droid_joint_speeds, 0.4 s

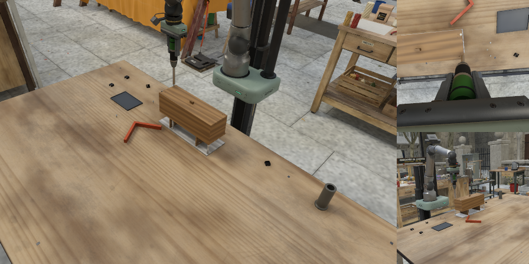R joints -17 9 -21 98 4 74 -5, 489 -7 1090, -1 1 -100, 0 -100 -1, 33. Torso joints 457. Base. Camera 1251 849 1620, -57 -51 -65, -70 71 6

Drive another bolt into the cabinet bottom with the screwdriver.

[0.00, 0.00, 0.00, 0.02, 0.00, -0.02, 0.00, 1.00, 0.000, 0.000, 0.000, 0.000]
